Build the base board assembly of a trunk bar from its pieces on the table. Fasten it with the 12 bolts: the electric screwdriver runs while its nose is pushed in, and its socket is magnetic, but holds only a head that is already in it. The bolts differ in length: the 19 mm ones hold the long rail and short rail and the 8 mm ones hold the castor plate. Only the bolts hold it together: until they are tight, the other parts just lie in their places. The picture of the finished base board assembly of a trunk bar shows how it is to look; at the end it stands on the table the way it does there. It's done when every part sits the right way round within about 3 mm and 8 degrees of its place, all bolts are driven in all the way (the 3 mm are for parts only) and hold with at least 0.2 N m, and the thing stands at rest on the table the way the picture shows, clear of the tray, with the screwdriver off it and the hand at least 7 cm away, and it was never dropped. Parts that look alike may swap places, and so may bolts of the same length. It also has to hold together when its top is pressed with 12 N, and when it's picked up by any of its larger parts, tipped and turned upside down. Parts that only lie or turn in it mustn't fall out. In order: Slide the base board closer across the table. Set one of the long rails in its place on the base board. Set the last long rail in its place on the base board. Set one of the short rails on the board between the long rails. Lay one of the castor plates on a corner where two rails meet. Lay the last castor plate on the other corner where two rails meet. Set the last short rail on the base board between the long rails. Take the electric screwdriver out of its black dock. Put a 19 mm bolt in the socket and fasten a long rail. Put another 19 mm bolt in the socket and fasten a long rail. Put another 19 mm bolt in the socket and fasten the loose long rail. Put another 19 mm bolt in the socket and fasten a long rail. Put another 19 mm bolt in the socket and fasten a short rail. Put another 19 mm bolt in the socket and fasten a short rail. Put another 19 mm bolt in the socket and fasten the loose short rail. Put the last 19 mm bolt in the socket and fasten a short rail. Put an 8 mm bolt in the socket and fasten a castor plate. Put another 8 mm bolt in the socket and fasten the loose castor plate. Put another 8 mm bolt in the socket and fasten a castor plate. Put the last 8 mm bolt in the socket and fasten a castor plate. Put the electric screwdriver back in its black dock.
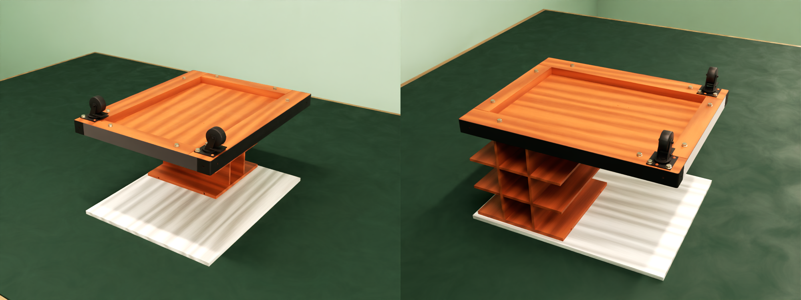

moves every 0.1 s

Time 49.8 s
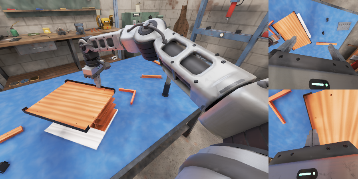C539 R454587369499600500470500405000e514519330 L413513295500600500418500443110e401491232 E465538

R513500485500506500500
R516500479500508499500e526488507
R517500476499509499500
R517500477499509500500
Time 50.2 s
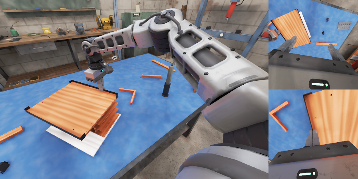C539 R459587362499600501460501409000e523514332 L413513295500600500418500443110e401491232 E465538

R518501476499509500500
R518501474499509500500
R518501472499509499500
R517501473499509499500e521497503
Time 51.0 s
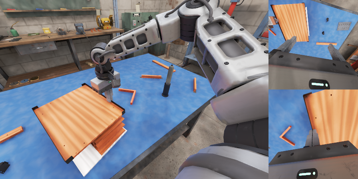C539 R473587342499600501436500423000e541507333 L413513295500600500418500443110e401491232 E465538

R514500475499508499500
R513500474499508499500
R513500474498509500500
R513500474498509499500e512503501
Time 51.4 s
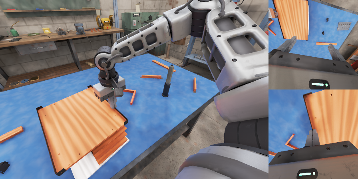C539 R479587331499600501426500433000e546504332 L413513295500600500418500443110e401491232 E465538

R512499475499508499500
R511499476499508499500
R509498479499507500500
R507499484499505500500
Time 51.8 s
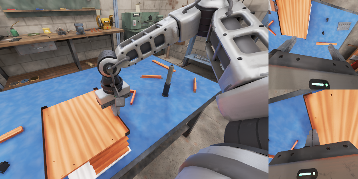C539 R483587322499600501419500441000e549504332 L413513295500600500418500443110e401491232 E465538

R504499491
R501499496499501499500
hold
hold
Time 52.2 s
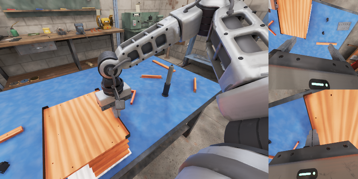C539 R484587320499600501417500444000e549503332 L413513295500600500418500443110e401491232 E465538

R500499499499499500500
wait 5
R500499499499500500522
hold
hold
hold
hold
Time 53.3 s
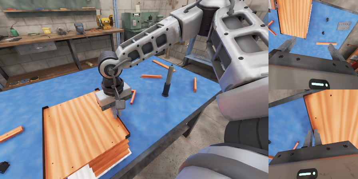C539 R484587320499600500417499444022e550504332 L413513295500600500418500443110e401491232 E465538

hold
hold
hold
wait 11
R500499500
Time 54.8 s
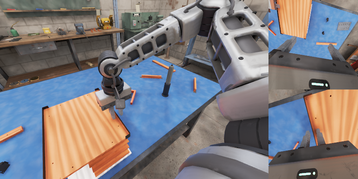C539 R484587320499600500417499444022e550504332 L413513295500600500418500443110e401491232 E465538

R500494500
R501486500500500500505
R501479499
R501474498500500500516
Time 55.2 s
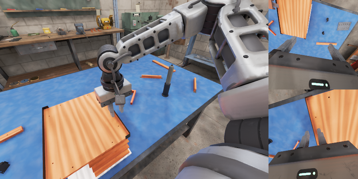C539 R484582320499600500417499444027e552502331 L413513295500600500418500443110e401491232 E465538

R501468499
R501464501500500500512
R500465501
R499469501500500499505
